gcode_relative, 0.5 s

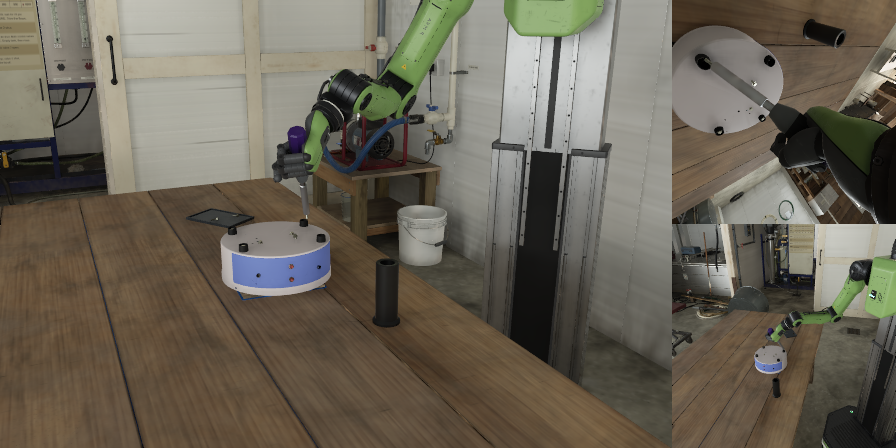R 527 -408 236, 54 -80 -26, 55 56 -62, 0, tips 35 65 102, 20 38 68, 5 37 68, -9 33 64. Base. Camera 1530 242 508, -85 -43 -31, -45 89 -1

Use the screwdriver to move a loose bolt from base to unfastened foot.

G91 G1 X0.1 Y-5.5 Z-3.5 A-0.4 B-0.3 C-0.2 S0.0
M100 (middle) 0.5 0.1 1.0
M100 (ring) 0.1 0.1 -0.9
